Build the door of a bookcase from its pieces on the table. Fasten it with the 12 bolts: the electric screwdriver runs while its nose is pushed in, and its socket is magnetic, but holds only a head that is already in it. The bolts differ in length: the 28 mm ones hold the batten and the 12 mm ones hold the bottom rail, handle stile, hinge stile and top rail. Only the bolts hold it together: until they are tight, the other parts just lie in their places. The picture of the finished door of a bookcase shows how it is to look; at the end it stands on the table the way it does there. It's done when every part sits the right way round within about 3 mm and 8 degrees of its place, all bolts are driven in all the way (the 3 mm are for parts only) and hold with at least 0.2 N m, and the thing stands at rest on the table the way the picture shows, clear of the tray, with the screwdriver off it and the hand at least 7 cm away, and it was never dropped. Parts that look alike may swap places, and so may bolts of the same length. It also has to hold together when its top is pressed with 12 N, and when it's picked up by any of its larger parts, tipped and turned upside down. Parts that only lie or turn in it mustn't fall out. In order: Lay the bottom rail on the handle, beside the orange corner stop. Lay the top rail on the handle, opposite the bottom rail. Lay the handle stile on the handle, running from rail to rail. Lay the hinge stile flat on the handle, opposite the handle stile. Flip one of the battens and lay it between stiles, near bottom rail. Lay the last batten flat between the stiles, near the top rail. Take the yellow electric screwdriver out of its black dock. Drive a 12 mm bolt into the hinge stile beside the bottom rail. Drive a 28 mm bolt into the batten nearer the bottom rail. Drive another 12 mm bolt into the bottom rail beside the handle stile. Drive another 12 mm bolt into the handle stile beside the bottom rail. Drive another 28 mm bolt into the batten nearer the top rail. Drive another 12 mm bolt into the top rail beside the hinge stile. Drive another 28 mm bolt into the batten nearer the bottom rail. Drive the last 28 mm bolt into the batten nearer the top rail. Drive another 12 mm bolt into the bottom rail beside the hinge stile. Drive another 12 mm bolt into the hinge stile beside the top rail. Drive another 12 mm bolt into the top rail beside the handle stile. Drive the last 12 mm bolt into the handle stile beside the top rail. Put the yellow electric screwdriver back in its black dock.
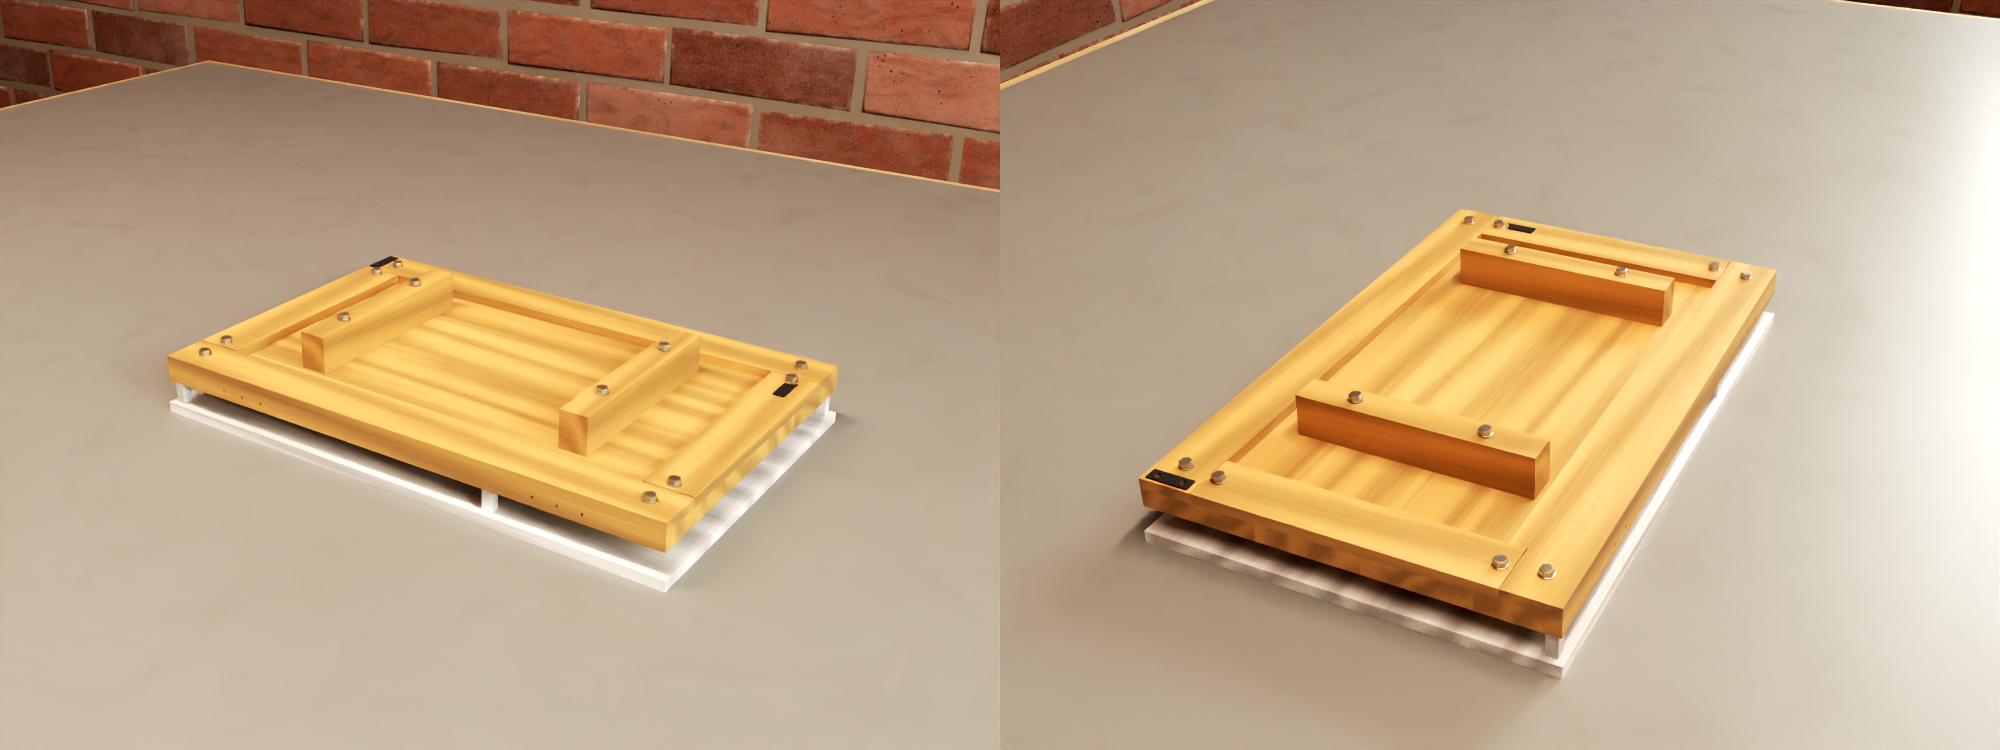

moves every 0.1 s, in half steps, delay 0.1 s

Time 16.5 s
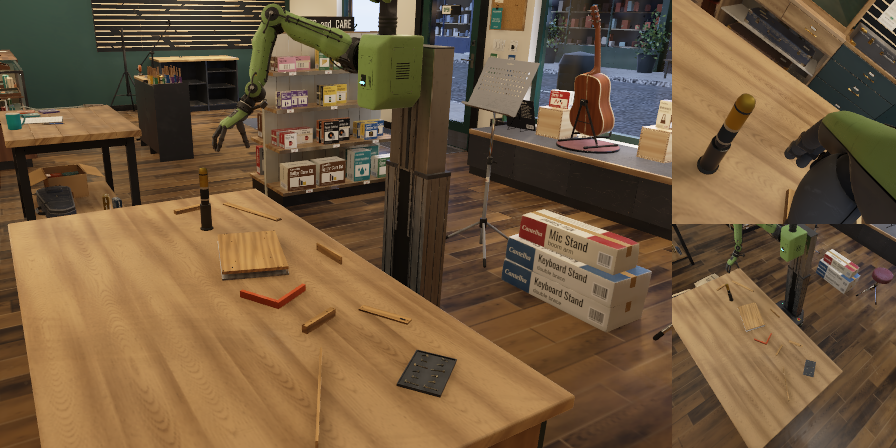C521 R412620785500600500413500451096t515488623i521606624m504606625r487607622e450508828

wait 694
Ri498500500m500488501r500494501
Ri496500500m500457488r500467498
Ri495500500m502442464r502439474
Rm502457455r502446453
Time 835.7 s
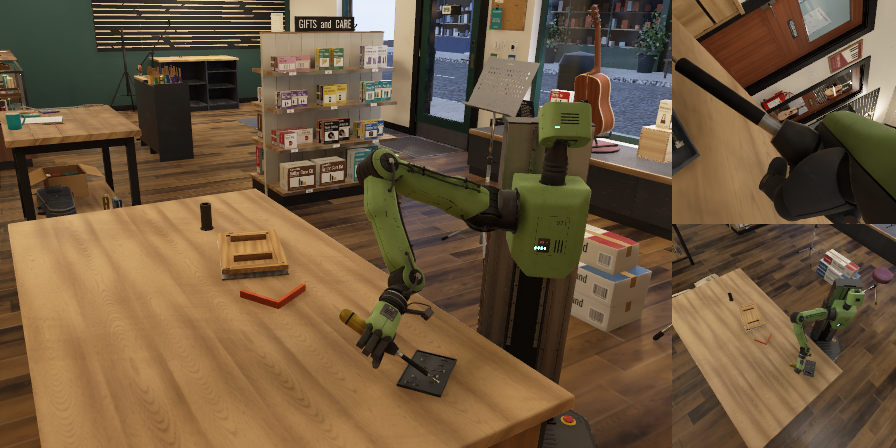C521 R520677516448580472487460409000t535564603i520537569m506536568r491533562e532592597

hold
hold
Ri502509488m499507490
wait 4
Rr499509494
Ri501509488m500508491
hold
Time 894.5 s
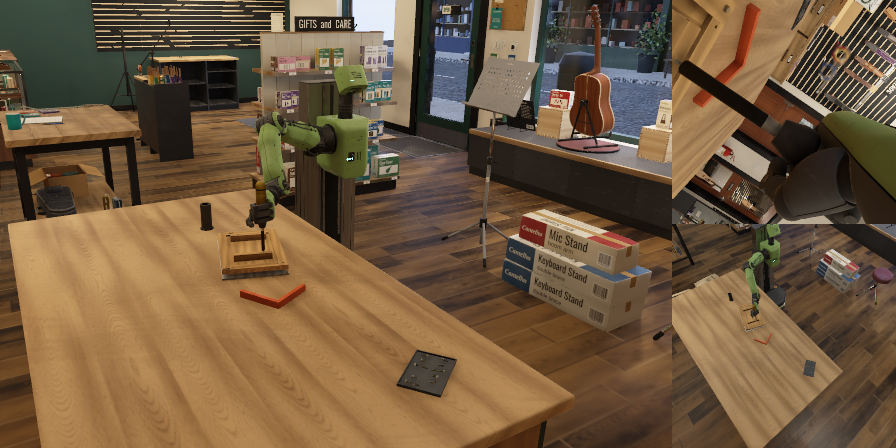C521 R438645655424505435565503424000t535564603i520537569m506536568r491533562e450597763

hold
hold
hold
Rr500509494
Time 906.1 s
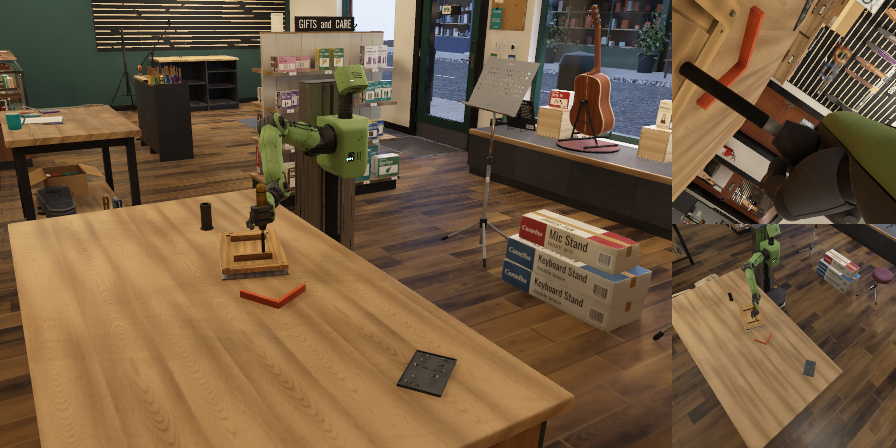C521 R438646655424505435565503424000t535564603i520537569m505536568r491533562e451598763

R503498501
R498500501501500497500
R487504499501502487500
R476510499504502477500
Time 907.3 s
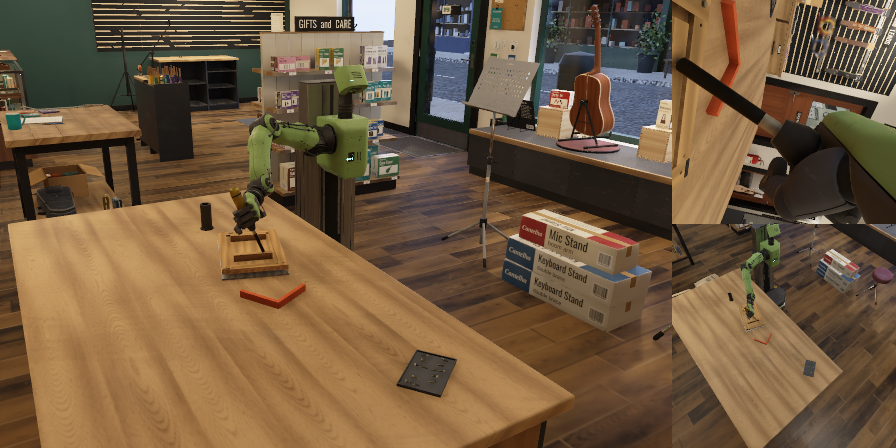C521 R428653654430538439559483421000t535564603i520537569m505536568r491533562e444600765

R493498499503500490500r500509493
R498486501500498496500
R500474500i501509488
R505474502498498501500
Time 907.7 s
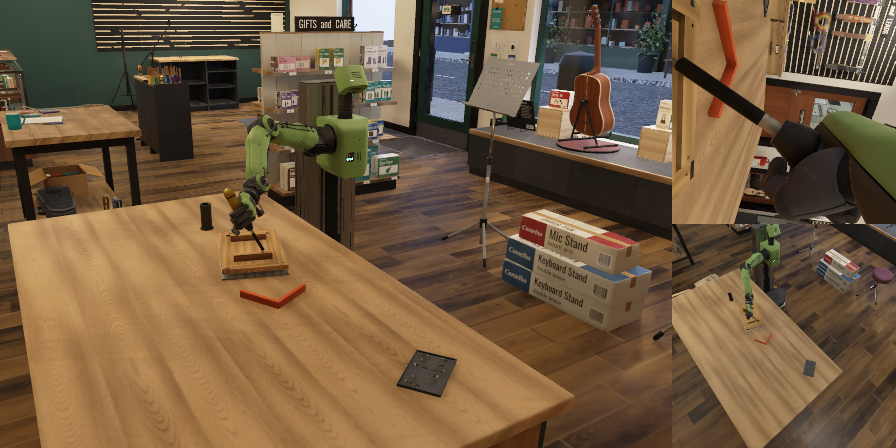C521 R426653654433543440558480421000t535564603i520537569m505536568r491533562e443601766

R508480503498498501500
R510488504499498498500
hold
R503496503m501507490
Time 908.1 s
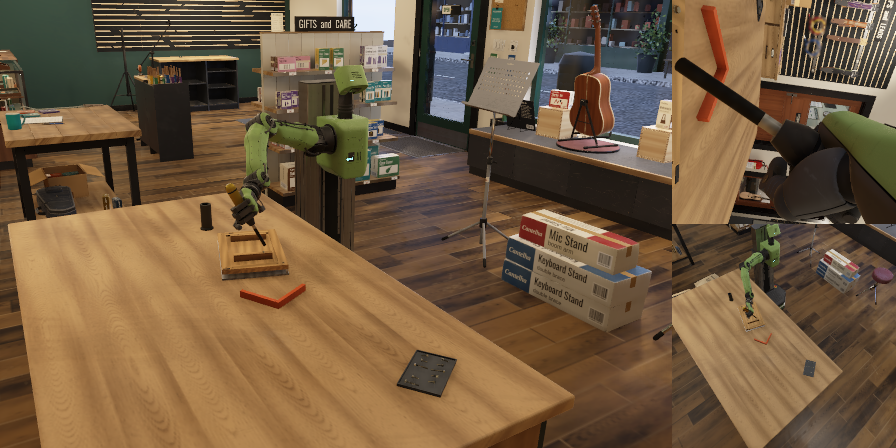C521 R428649654434543438559479422000t535564603i520537569m505536568r491533562e441599768

Rr499508493
hold
hold
Rm500507490
hold
hold
hold
Rm499507490
hold
Rr499508493
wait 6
Rm500508490
hold
hold
hold
hold
hold
Rm501507490
hold
hold
hold
Ri501509488
hold
Rm500508490
hold
hold
hold
Rr499508492
Rm499507490
hold
hold
hold
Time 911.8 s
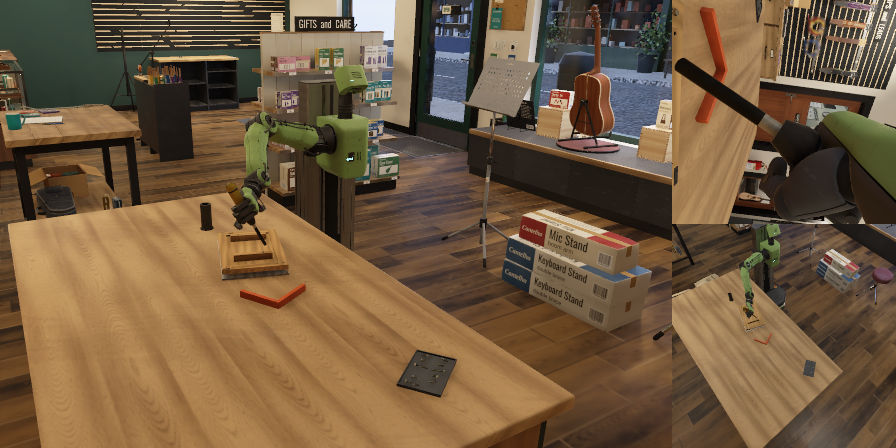C521 R428649654434542438559479422000t535564603i520537569m505536568r491533562e441599768

hold
hold
Rm500508490
hold
hold
hold
Rr500509493
hold
hold
Rm501508490
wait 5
Rm500508490
hold
hold
hold
Rm499508490r499508493
hold
hold
hold
hold
Ri501510489
hold
Rm500508491
hold
hold
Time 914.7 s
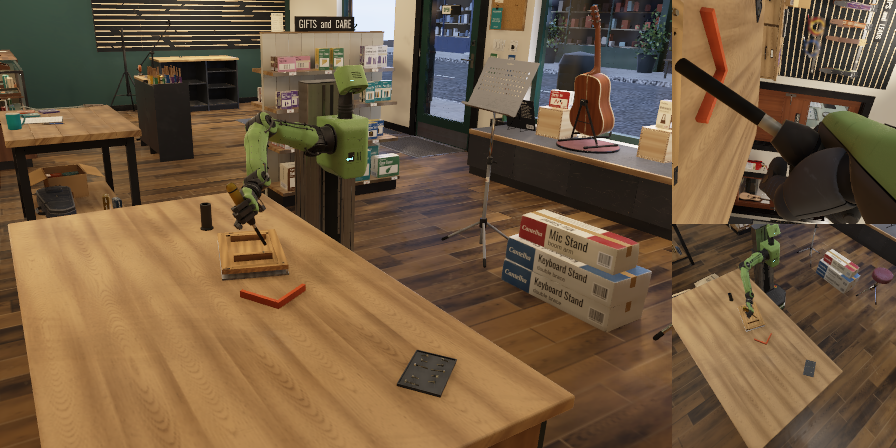C521 R428649654434542438559479422000t535564603i520537569m505536569r491533562e441599768

Ri501509488
hold
hold
hold
Rm501507490
hold
hold
hold
hold
Rm500507490
Ri502509488
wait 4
Ri501509487
Rr499508492
Rm499507490
hold
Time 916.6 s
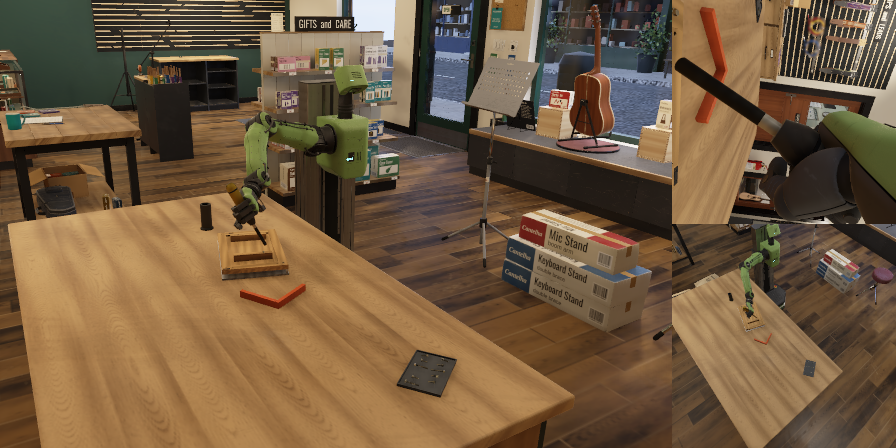C521 R428649654434542438559479422000t535564603i520537569m506536568r491533562e441599768

hold
hold
hold
hold
hold
hold
Rm500507490
hold
Ri501509488
hold
hold
Rm501508490
Rr500509493
hold
hold
hold
hold
Rm500508490
Rr499508493
hold
hold
hold
Rm499508490
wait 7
Rm500508491
hold
hold
hold
hold
Rm501508490
Ri502509488
hold
hold
hold
hold
Ri501509488m500507490
hold
hold
Rm499508490
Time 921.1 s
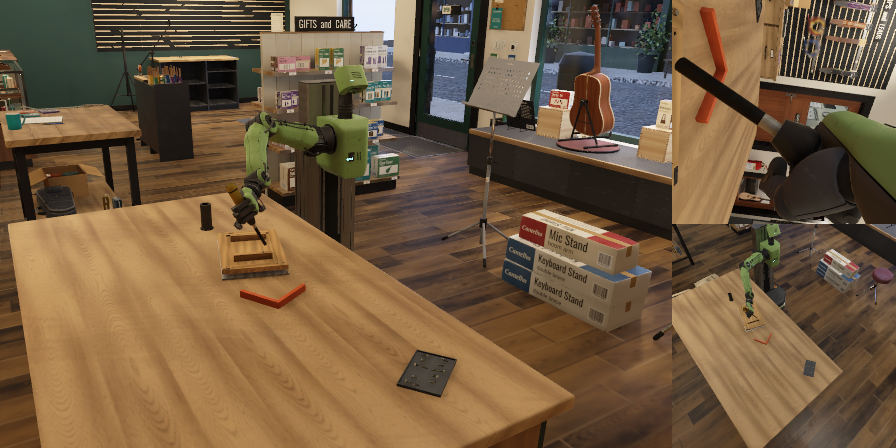C521 R428649654434542438559479422000t535564603i520537569m505536568r491533562e441599768

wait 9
Rm500507490r499508493
hold
hold
hold
hold
hold
Rm501508490
hold
hold
hold
hold
hold
Rm500508490
hold
hold
hold
Rm499508490
Ri501510488
hold
hold
hold
hold
hold
hold
Rm500508490
hold
hold
hold
Rm501508490
hold
hold
hold
hold
hold
hold
Rm500508490
hold
Rr500509493
hold
Rm499508490
hold
hold
Rr499508493
hold
hold
hold
Rm500508490
hold
hold
hold
hold
Rm501508490
hold
hold
hold
Rr499508492
Ri502509488
Rm500508490
hold
hold
hold
Rm499508490
Ri501509488
hold
hold
hold
hold
Rr500508493
Rm500508490
hold
hold
hold
hold
hold
hold
hold
hold
Rm501508490
hold
hold
hold
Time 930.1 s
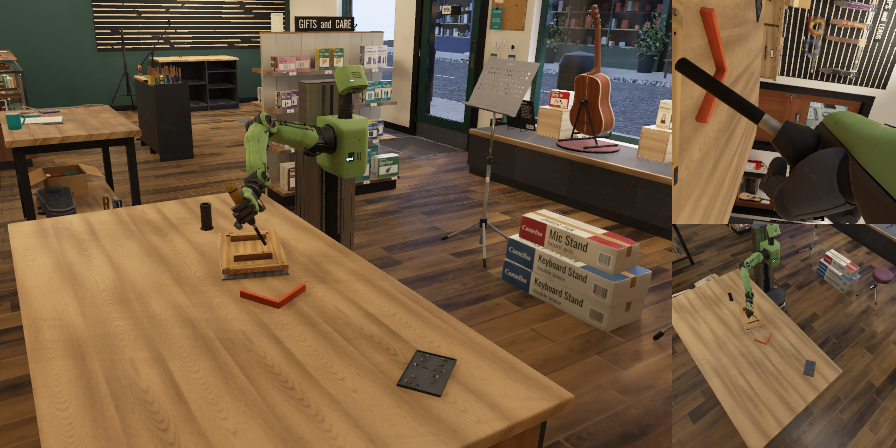C521 R428649654434542438559479422000t535564603i520537569m506536568r491533562e441599768

Rm500508490
hold
Rr499509493
hold
hold
Rm499508490
Ri501509488
hold
Rr499508493
hold
hold
hold
hold
Rm500508490
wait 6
Rm501508490
hold
hold
hold
hold
Rm500508490
hold
hold
hold
hold
hold
Rm499508490
hold
hold
hold
Rr500508492
hold
Rm500508490
hold
hold
hold
Rr499508493
hold
hold
hold
Rm501508490
hold
hold
hold
hold
Rm500508490
hold
hold
hold
hold
Rm499508490
hold
hold
hold
hold
R498494501
R498482501e502484499
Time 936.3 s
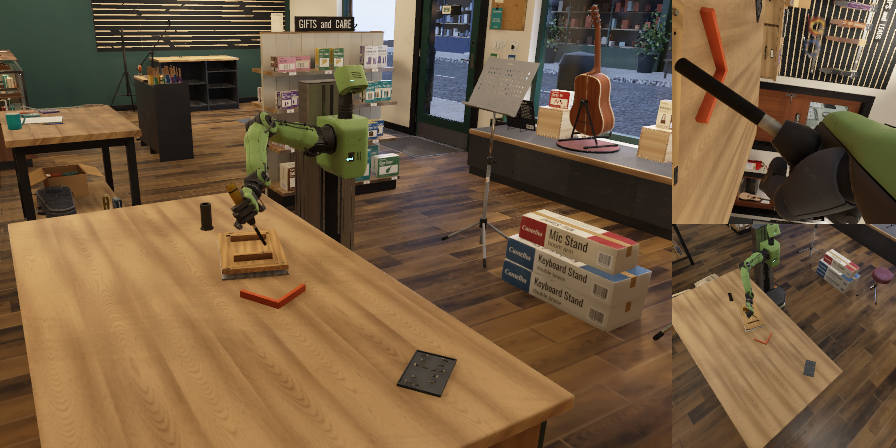C521 R428649654434542438559479422000t535564603i520537569m505536568r491533562e441599768

R500466500e501468497
R503452501m500508490e502452499
R502444504e500446500
R499436503e500438500
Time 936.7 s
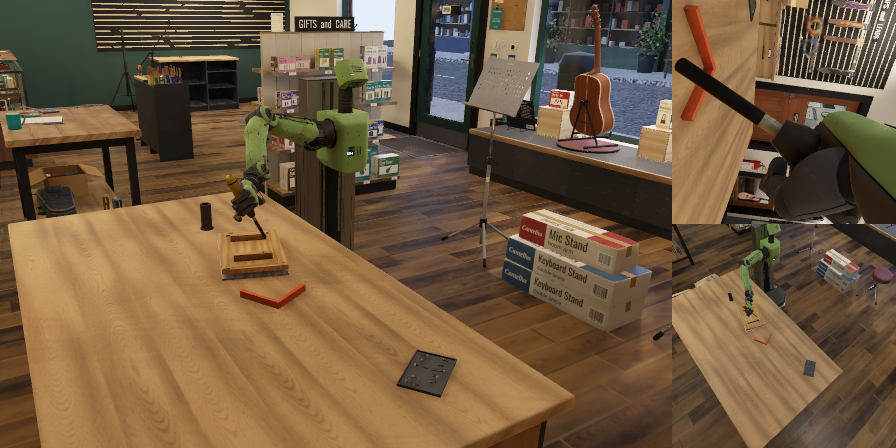C521 R428642654434542438559479422000t535564603i520537569m505536568r491533562e441593768

R498432501e503430497
R501432502e507424495
R501434502e508422493
R501440502m501508490e509422490
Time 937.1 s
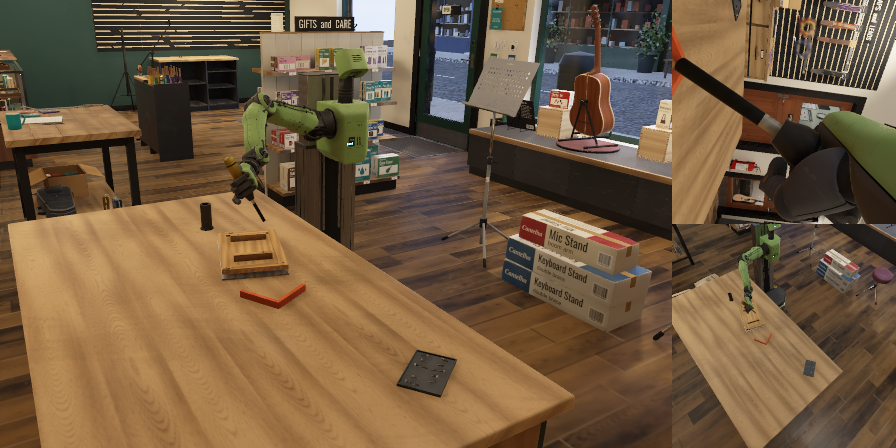C521 R428628654435542437560478423000t535564603i520537569m505536568r491533562e440582769

R499452503e511428489
R500464504e511440489
R500480504e509456490
hold
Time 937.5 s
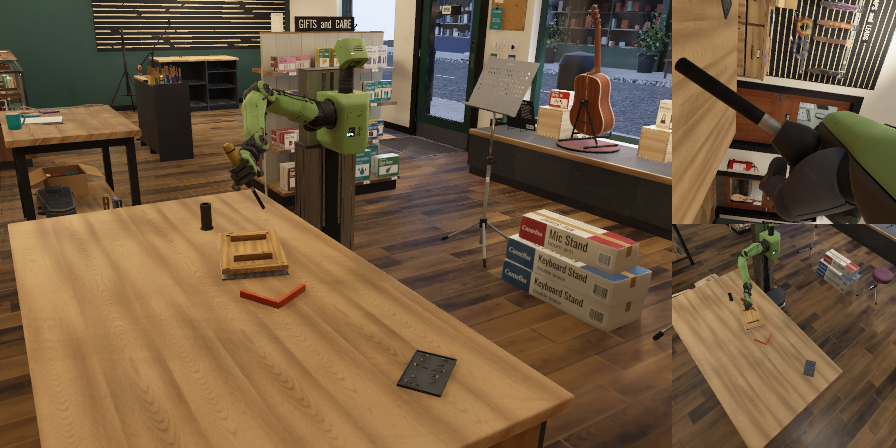C521 R428619654435542437560478423000t535564603i520537569m506536568r491533562e440572769

hold
hold
Rm500508490
hold
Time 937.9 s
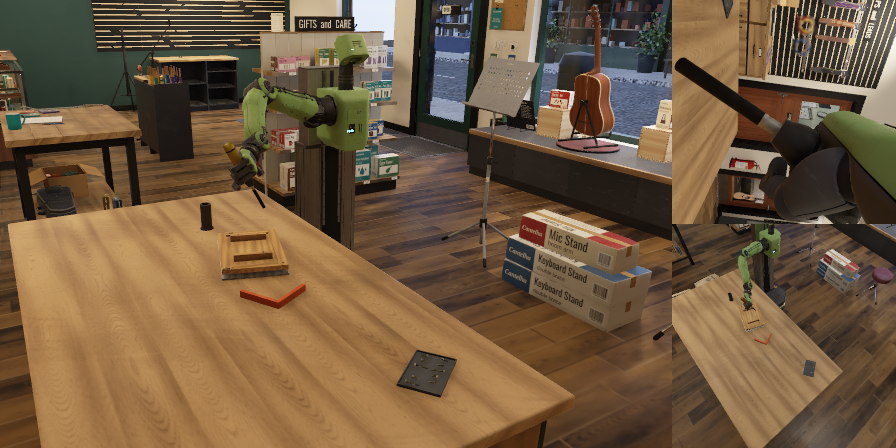C521 R428619654434542438560479423000t535564603i520537569m506536568r491533562e440569768

hold
R501496502e503494497
R500488500m499508491r499509493
R500472500e503472497
R501460502e502460499
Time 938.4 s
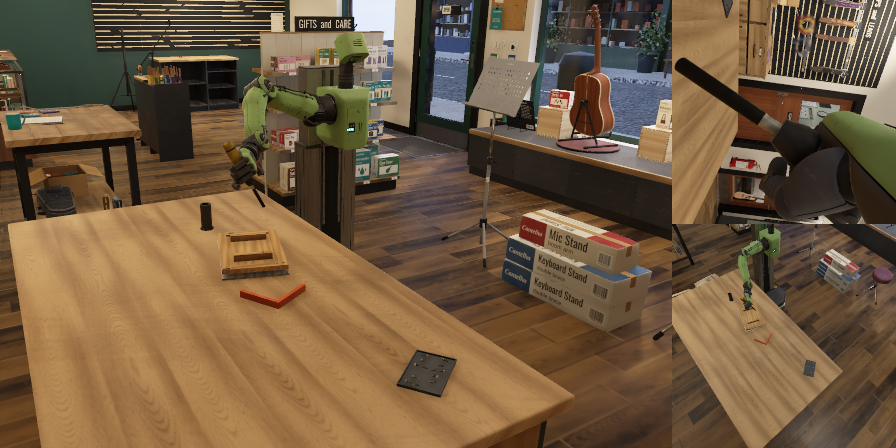C521 R428618654434542438559479422000t535564603i520537569m506536568r491533562e441568768

R501444502e501444497
R502438504e502438499
R499432503m500507490e501430497
R499432503e505424496
